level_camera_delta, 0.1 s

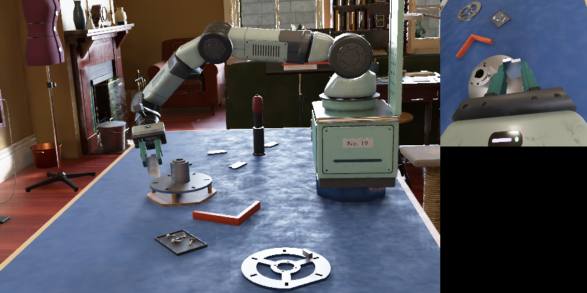R -218 418 1538, 14 58 -81, -99 9 -10, 32. Camera 528, -1 25 97, 100 5 0

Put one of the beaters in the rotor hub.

R496506499499507500468
